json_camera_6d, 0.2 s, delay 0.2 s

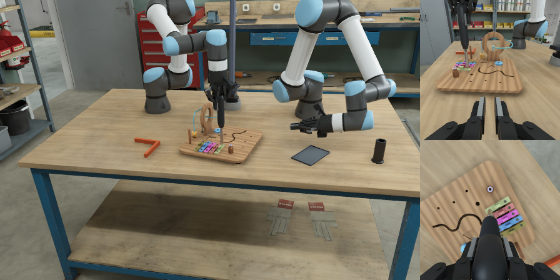R 41 -151 1544, 6 90 44, -82 30 -50, 30. L 364 -58 1560, -89 6 44, 37 -45 81, 12. Camera 796, -5 -89 -46
{"right": {"position": [0.041, -0.151, 1.544], "rotation": [0.575, 0.328, -0.749, -0.816, 0.296, -0.497], "gripper": 0.030}, "left": {"position": [0.364, -0.058, 1.560], "rotation": [-0.247, -0.893, -0.375, 0.374, -0.445, 0.814], "gripper": 0.012}}

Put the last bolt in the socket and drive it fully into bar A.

{"right": {"position": [0.041, -0.149, 1.545], "rotation": [0.575, 0.328, -0.749, -0.816, 0.296, -0.497], "gripper": 0.021}, "left": {"position": [0.364, -0.058, 1.560], "rotation": [-0.250, -0.893, -0.374, 0.373, -0.446, 0.814], "gripper": 0.012}}
